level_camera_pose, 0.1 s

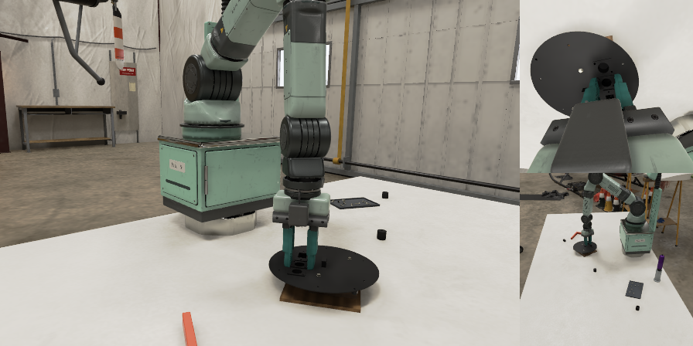R 78 282 643, 0 100 0, -97 0 25, 30. Camera 1091, 0 19 98, 100 -2 0
R519570411500600500403500525030

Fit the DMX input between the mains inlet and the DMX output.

R519570411500600500403500525045
